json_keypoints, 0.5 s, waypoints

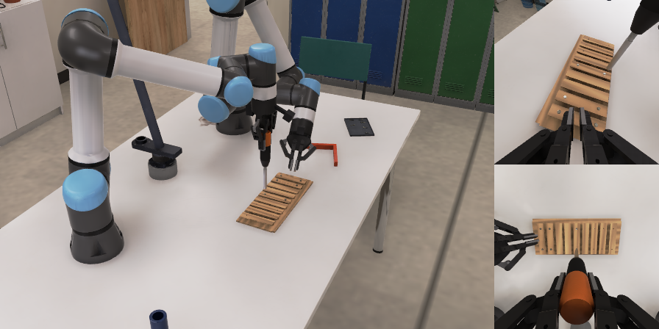R 391 13 217, 2 0 -100, -2 -100 -1, 33. L 435 151 69, 9 -68 -73, -95 -28 14, 8. Camera 1015 -1300 1013, -40 76 -52, 89 45 -2
{"right": {"points": [388.3, 12.0, 336.8, 391.4, 38.8, 217.0, 390.5, -13.8, 216.7]}, "left": {"points": [423.2, 232.3, 155.9, 421.2, 147.0, 70.5, 447.8, 154.8, 66.6]}}

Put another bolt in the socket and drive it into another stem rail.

{"right": {"points": [387.9, 12.2, 337.9, 391.2, 30.0, 218.0, 390.6, -4.7, 217.9]}, "left": {"points": [424.6, 329.9, 171.7, 437.7, 261.0, 73.2, 457.0, 281.3, 65.8]}}
